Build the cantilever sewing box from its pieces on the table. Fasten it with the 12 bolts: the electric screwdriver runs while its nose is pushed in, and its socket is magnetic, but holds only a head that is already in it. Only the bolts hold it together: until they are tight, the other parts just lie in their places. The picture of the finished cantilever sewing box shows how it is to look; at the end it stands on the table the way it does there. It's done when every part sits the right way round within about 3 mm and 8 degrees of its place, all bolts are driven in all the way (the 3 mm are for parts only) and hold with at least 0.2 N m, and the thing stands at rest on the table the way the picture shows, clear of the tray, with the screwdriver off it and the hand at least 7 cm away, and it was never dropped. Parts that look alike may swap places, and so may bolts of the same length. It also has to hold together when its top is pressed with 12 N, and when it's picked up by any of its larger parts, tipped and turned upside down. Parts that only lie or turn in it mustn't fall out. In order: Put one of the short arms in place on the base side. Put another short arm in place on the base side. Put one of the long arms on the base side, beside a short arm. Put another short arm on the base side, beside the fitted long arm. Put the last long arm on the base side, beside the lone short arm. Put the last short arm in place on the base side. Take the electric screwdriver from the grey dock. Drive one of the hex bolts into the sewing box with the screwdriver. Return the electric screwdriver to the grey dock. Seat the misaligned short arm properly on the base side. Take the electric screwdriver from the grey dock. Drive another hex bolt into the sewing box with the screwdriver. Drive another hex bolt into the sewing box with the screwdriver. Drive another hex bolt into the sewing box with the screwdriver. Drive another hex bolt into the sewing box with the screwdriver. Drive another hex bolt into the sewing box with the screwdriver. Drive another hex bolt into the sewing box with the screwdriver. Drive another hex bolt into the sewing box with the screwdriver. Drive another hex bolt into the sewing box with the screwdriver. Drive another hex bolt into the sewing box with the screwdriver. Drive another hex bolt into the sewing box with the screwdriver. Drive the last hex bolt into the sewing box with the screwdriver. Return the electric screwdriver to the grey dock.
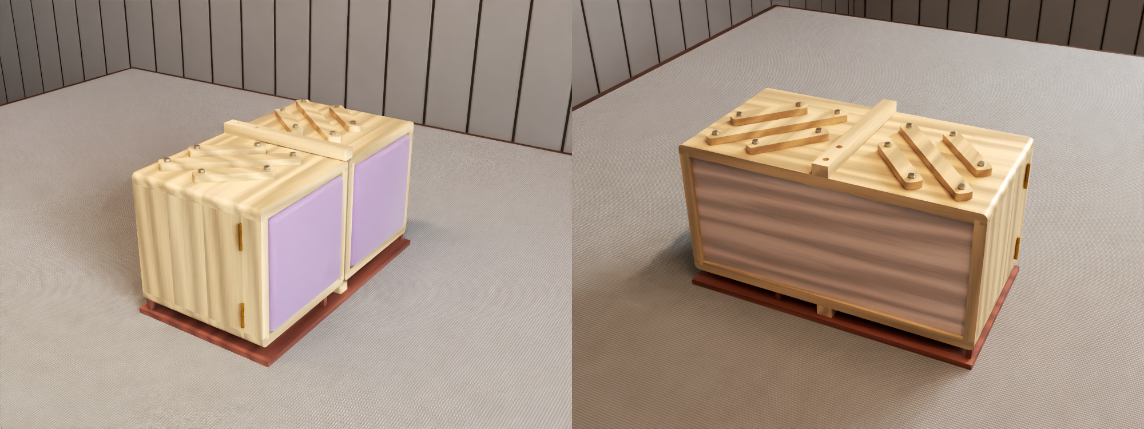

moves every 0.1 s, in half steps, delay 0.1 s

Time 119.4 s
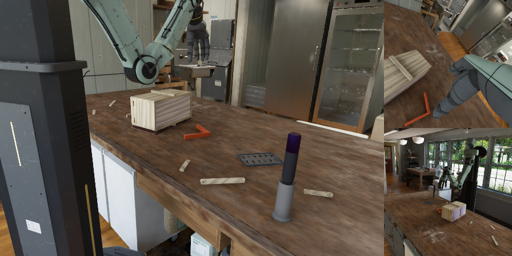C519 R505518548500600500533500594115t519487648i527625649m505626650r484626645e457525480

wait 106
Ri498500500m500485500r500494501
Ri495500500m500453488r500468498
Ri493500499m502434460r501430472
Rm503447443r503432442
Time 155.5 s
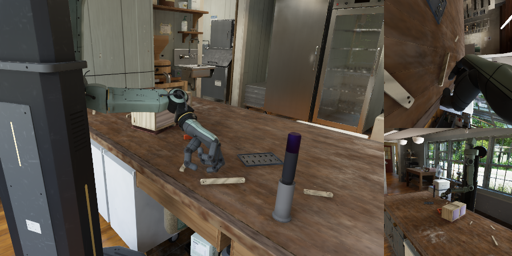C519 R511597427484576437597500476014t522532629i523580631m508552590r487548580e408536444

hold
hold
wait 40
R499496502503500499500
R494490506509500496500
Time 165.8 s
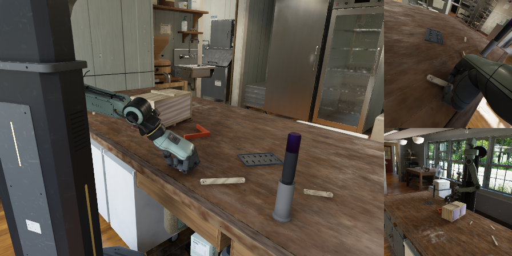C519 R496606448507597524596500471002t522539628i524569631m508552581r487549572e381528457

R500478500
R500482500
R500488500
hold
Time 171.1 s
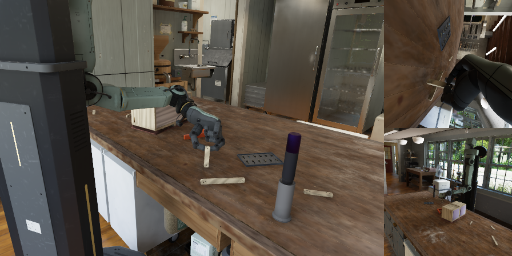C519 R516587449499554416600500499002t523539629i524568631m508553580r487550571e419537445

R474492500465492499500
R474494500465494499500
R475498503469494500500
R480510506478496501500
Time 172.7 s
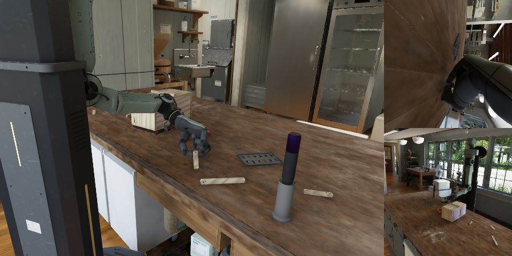C519 R507602464505565424600500506000t523542627i525566630m508553580r487550571e417537443

R500508500t500502500
Rt500502500i500498500
hold
Rt499502500
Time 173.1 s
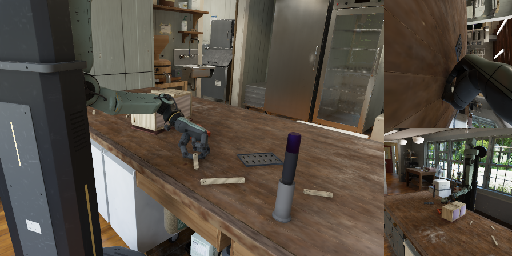C519 R507604465505570429600500506000t523543628i525564630m508553580r487550571e416537442

Rt500502500i500498500
Rt500501500i500501500m500500501
Rt500493501i499509501m500500503r500500503
Rt500485502i498520501m500500506r500499507
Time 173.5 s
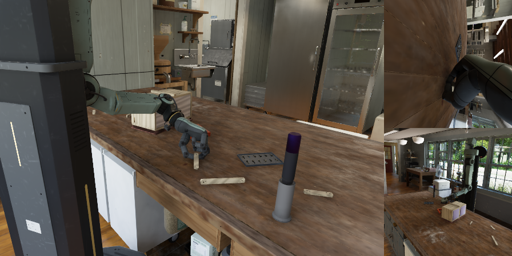C519 R507604465505570429600499506000t523545628i525562630m508553580r487550571e416537442

Rt500482501i498517500
Rt500488501i498515500m500500507r500499505
Rt500493500
Rt500498499m500500503
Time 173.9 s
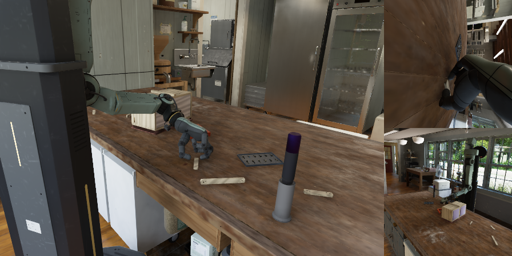C519 R507604465505570429600499506020t522528629i523582630m508553587r487549578e416537442

hold
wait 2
R499500502
hold
R501500503
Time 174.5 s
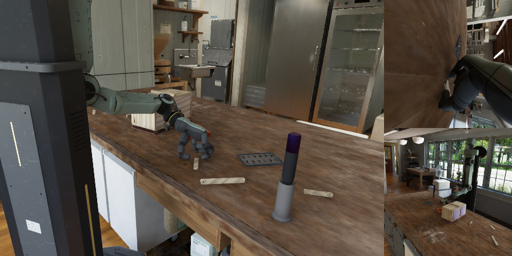C519 R507604465505570429600499506024t522526628i522587631m508553590r487548579e416537442

R501500503
R501500503
R500500504
R499498506
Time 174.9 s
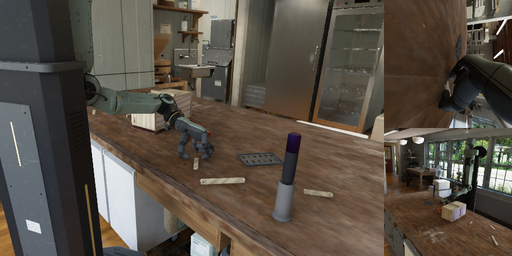C519 R507604465505570429600499506024t522526628i522587631m508553590r487548579e417537443

R499494509
R501488513i500499499
R502482515t500503500i500497499m500500499r500500499
R500472507504500500500t500507499i501493498m500500496r500500497
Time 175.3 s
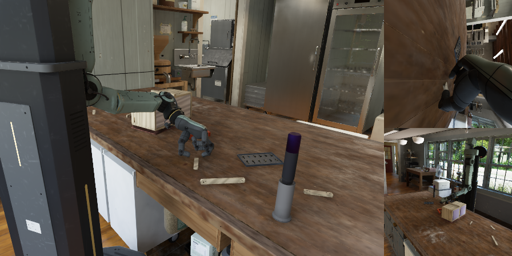C519 R507602468505570429600499506024t522526628i522586630m508553590r487548579e418537443

R499460490511500502500t501513497i502487496r500500496
R498462473518502502500t501518494i503483493m500500496r500500496
R500476467528502501500t501515495i502486495m500500496r500500497
R500490467532502501500t501510497i501492498m500500496r500500497
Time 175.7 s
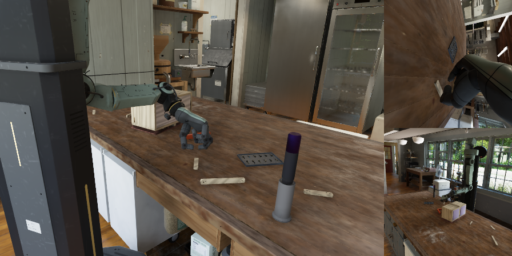C519 R507595465504578437600500505000t523542624i525570625m508553585r487548575e414536440

R500496469531504500500t499488505i498512506m500499504r500500505
R500498481520502498500i497514507m500498505
R500498493507500500500
Rm500501503
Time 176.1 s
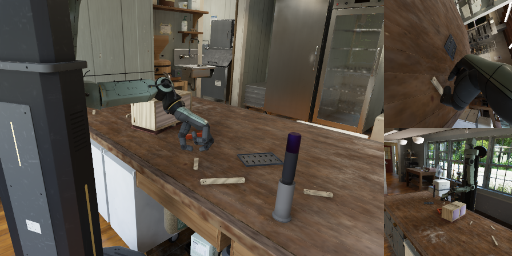C519 R507595460502588453600500504010t523535628i523578630m508551587r487548579e404535436

hold
hold
hold
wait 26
R508500498504500500500
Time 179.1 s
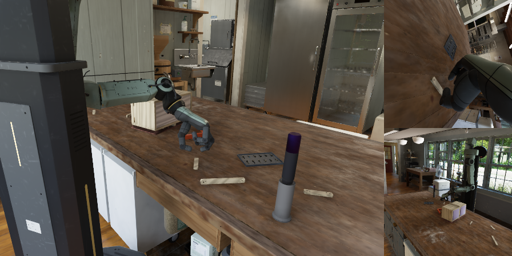C519 R507595460502588453600500504014t522533628i523580631m508552590r487548579e404535436

R520500494510502499500
R535500486516502501500
R549500481523502500500
R554498475529502499500
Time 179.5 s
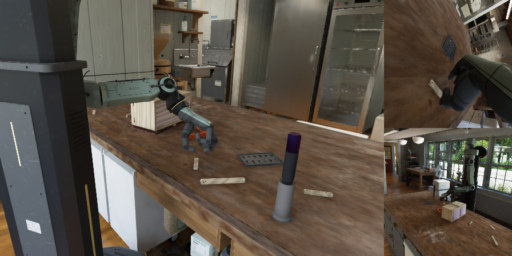C519 R511595459501591459600500503014t522533628i523580631m508552590r487548579e404535439

R543498468533502500500
R529498464533504500500
R513498464533504500500
R496500462533504500500
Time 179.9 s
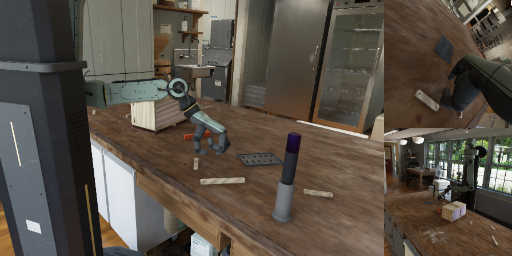C519 R521596454499598482600501501014t522533628i523580631m508552590r487548579e406536445

R478500463532504498500
R465500466532502498500
R454498469530502497500
R450500471527504498500
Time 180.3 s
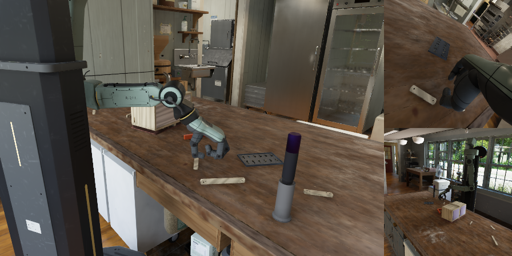C519 R517596447500600508600501499014t522533628i523580631m508552590r487548579e402535451

R459502479522502499500
R470502488513502501500
R484502495506502501500
R496502500502500501500
